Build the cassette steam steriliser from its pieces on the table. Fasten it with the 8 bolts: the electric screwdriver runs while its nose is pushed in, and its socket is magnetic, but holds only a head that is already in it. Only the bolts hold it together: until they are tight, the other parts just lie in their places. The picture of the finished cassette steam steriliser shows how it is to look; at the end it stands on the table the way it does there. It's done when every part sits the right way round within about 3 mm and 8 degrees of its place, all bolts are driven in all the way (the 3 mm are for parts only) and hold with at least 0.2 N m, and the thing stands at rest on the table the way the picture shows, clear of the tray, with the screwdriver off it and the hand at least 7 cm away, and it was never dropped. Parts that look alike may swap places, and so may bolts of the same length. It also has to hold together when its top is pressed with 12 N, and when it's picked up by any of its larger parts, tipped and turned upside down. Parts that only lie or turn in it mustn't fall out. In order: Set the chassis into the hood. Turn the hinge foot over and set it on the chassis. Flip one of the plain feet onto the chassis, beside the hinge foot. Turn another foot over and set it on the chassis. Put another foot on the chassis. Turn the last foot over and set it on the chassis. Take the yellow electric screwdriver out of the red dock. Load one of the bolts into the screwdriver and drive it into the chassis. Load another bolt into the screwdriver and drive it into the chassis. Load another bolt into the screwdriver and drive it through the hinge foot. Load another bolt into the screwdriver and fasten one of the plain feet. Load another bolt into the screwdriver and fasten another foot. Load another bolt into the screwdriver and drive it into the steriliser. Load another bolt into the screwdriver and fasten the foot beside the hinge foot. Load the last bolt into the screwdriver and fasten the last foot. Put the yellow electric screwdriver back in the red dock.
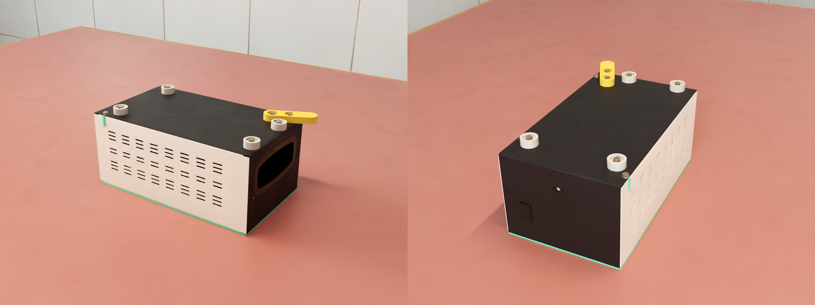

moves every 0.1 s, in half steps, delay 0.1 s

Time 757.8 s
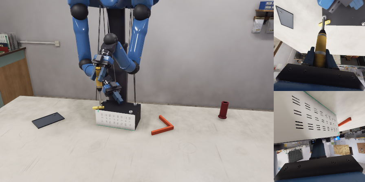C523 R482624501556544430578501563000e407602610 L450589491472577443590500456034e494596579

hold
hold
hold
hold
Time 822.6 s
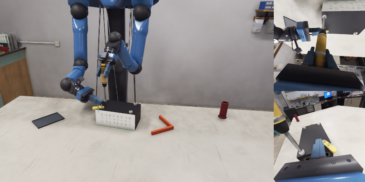C523 R455623495589530465464499407000e402599595 L455588506472577443590500457034e498600589

hold
hold
hold
L500504498
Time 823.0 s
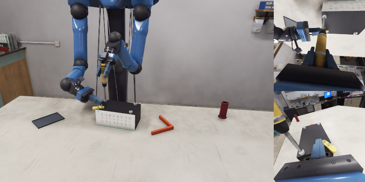C523 R455623495589530465464499407000e402599595 L455588506472577443590500457034e498600589

L500502498
L498500498
L498500498
hold
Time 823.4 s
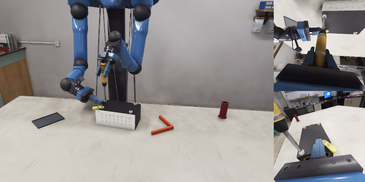C523 R455623495589530465464499407000e402599595 L454588506472577443590500457034e497600588

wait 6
L500502498
L500500498
hold
L498500500
L496500500
L498500496
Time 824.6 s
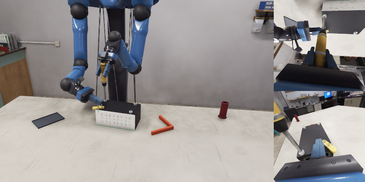C523 R455623495589530465464500407000e402599595 L454588506473577443590500457034e497600588

L502500494
L504500496
L504500500
L504500502
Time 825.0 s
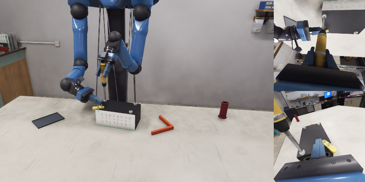C523 R455623495589530465464500407000e402599595 L454588505472577443590500457034e497600588

L502498504
L498500504
L496502500
L496502498
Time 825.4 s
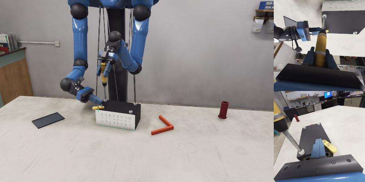C523 R455623495589530465464500407000e402599595 L455588506473577443590500457034e497600589

L498502496
L500502494
L502502494
L504502498
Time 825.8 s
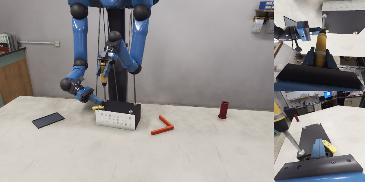C523 R455623495589530465464500407000e402599595 L454588505473578443590500457034e497599588

hold
L500502500
L498502500
hold
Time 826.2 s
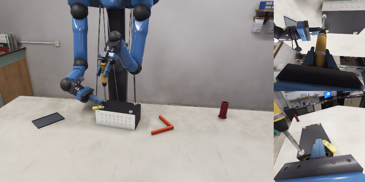C523 R455623495589530465464500407000e402599595 L455588505472577443590500457034e497600588

hold
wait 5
L500502496
L500502494
L502502494
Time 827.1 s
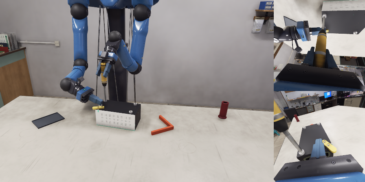C523 R455623495589530465464500407000e402599595 L454588505472577443590500457034e497600588

L504502498
L504502502
L502502504
L498504504
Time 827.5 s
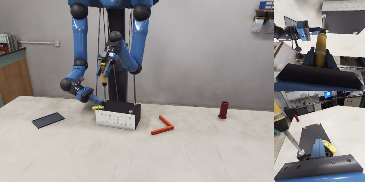C523 R455623495589530465464500407000e402599595 L455588505472577443590501457034e498600588

L494504500
L494504496
L496502494
L500502494
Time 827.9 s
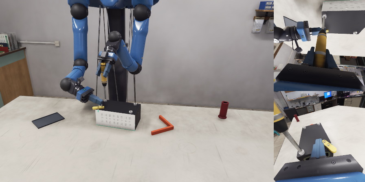C523 R455623495589530465464499407000e402599595 L454588506473577443590499457034e497600589

L502502494
L504502496
L504502500
L502502502
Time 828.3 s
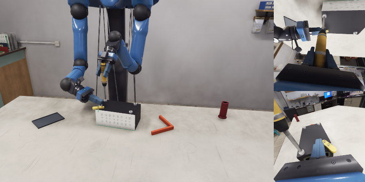C523 R455623495589530465464499407000e402599595 L455588505472578443590500457034e497600588

L498504502
hold
L498502496
hold
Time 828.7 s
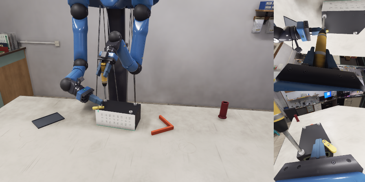C523 R455623495589530465464500407000e402599595 L455588506472577442590500457034e498600589

L500502496
hold
hold
hold
hold
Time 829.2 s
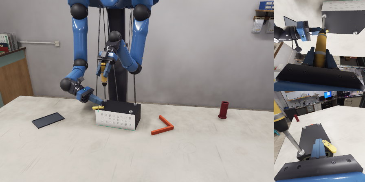C523 R455623495589530465464499407000e402599595 L455588505472577443590500457034e497600588

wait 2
L498502496
L496502496
hold
L500502500
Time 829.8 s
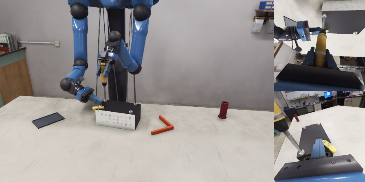C523 R455623495589530465464499407000e402599595 L454588505473578443590500457034e497599588

L500502502
L498502502
L496502500
L494502500
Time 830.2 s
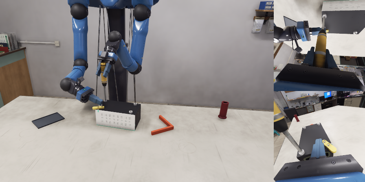C523 R455623495589530465464500407000e402599595 L454588506473577443590500457034e497600589

L496502496
L498502494
L502502494
hold
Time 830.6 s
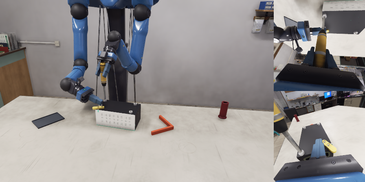C523 R455623495589530465464499407000e402599595 L454588506473578443590500457034e497599588

L502502498
L502502500
L500502502
hold
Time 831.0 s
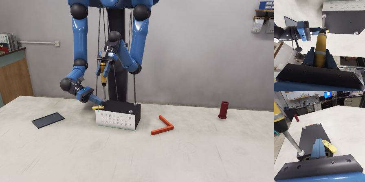C523 R455623495589530465464500407000e402599595 L454588506472577443590501457034e497600588

hold
L498502498
hold
hold
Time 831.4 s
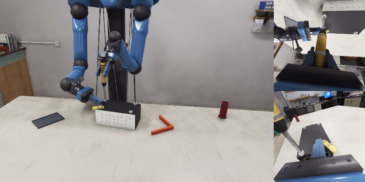C523 R455623495589530465464500407000e402599595 L454588506472577443590500457034e497600588

L500502498
hold
hold
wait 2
L502502496
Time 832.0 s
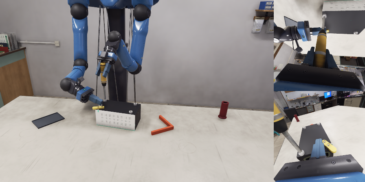C523 R455623495589530465464500407000e402599595 L454588506472577443590500457034e497600588

L506500494
L509500491
L510500495
hold
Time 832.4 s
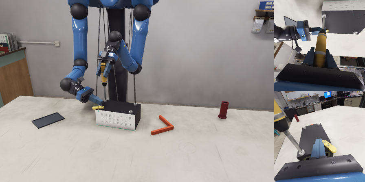C523 R455623495589530465464500407000e402599595 L455588505472577443590500456034e497600588

L500502502
L498502504
L496502502
L496502500
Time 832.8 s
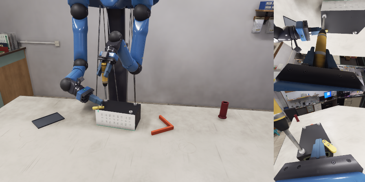C523 R455623495589530465464500407000e402599595 L455588505472577442590500457034e498600589

L496502496
L498502494
L500502496
L504502498
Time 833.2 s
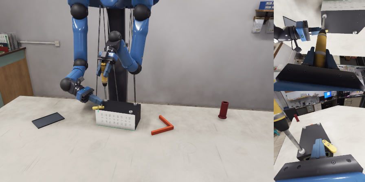C523 R455623495589530465464500407000e402599595 L455588505473577443590499457034e497600588

L504502500
L502502502
L500502502
L498504500
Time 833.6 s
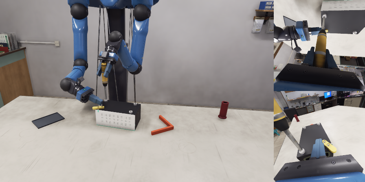C523 R455623495589530465464500407000e402599595 L455588505472577443590500457034e498600589

hold
L498502498
hold
hold
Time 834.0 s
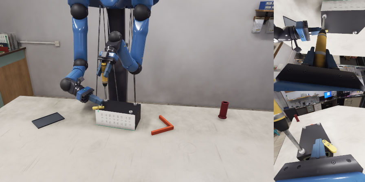C523 R455623495589530465464500407000e402599595 L455588505473577442590500457034e498600589

L500504498
hold
hold
hold
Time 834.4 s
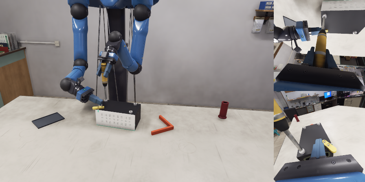C523 R455623495589530465464500407000e402599595 L455588505472577443590500457034e498600589

hold
L498502496
L495502492
L493500492
L498502496
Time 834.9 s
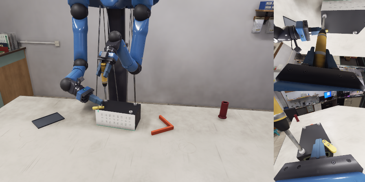C523 R455623495589530465464499407000e402599595 L455588505473578443590500457034e497599588

L500502500
L500502502
L498502502
L496502500
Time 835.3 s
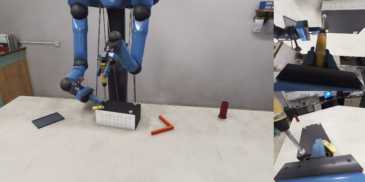C523 R455623495589530465464499407000e402599595 L455588505473577443590500457034e497600588

L496502498
L496502496
L498502494
L502500496
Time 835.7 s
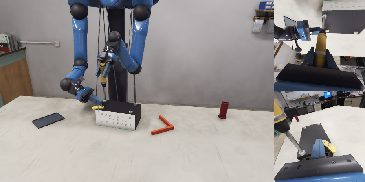C523 R455623495589530465464500407000e402599595 L454588505472577443590500457034e497600588

L504500498
L504498500
L504500502
L500500502
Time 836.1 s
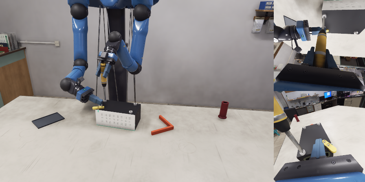C523 R455623495589530465464500407000e402599595 L454588505472577443590500457034e497600588

hold
L498500498
hold
hold
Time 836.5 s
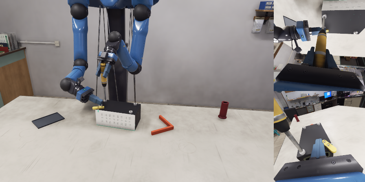C523 R455623495589530465464500407000e402599595 L454588505473577443590500457034e497600588

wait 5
L500500498
L502500496
L502502494
L502502496
L504504498
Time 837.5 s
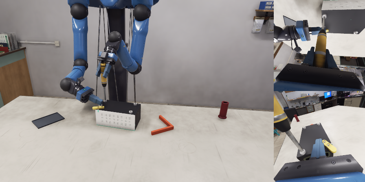C523 R455623495589530465464500407000e402599595 L454588504472577443590500456034e497599588

L504504500
L502504502
L500504502
L498504500
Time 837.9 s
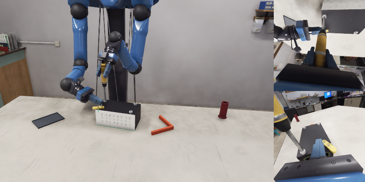C523 R455623495589530465464500407000e402599595 L455588505472577443590501457034e498600588

hold
L498504496
L500504496
L502504496
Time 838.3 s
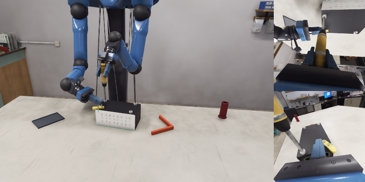C523 R455623495589530465464499407000e402599595 L454588505473577443590500457034e497600588

L504504498
L504504500
L502504502
hold
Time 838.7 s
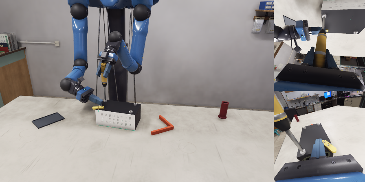C523 R455623495589530465464499407000e402599595 L455588505472577443590501456034e498600588

L500506500
L500506498
L500504498
L500504498
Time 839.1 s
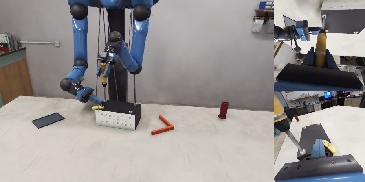C523 R455623495589530465464499407000e402599595 L455588505472577443590500457034e498600588

hold
hold
hold
hold
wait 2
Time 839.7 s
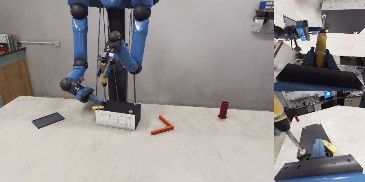C523 R455623495589530465464499407000e402599595 L455588505472577443590500457034e497600588

L500506498
L500510500
L500510500
L500510498
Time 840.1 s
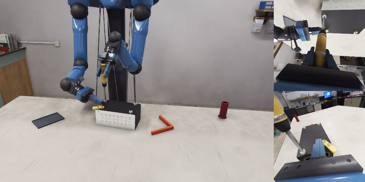C523 R455623495589530465464499407000e402599595 L455588505472577443590500457034e498600588

hold
hold
hold
hold
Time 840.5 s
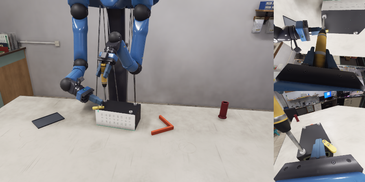C523 R455623495589530465464499407000e402599595 L455588505472577443590500457034e498600588

hold
hold
hold
hold
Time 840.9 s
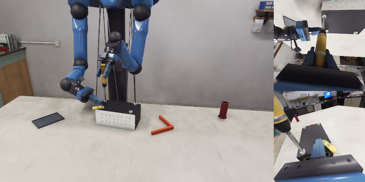C523 R455623495589530465464499407000e402599595 L455588505472577443590500457034e498600588

hold
hold
hold
hold
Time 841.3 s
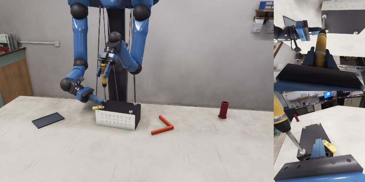C523 R455623495589530465464499407000e402599595 L455588505472577443590500457034e498600588

L500504498
L500500498
hold
L500502498
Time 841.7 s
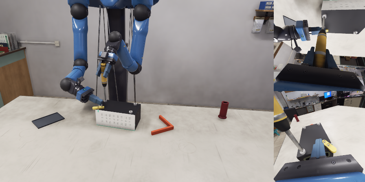C523 R455623495589530465464499407000e402599595 L455588505472577443590500457034e497600588

hold
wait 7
L500502500
L500502498
L500502494
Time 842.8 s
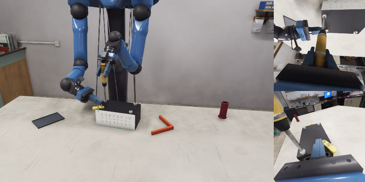C523 R455623495589530465464500407000e402599595 L455588505472577443590500457034e497600588

hold
L504502496
L506502500
L502502504
